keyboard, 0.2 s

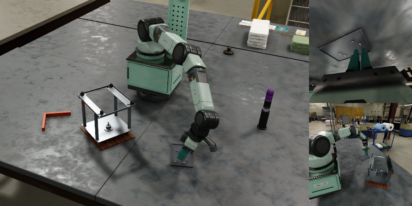R 156 985 1171, -36 93 11, -31 -1 -95, 10. Camera 1026, 2 53 85, 100 -4 0

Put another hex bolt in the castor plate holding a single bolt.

> d3 f4 s4
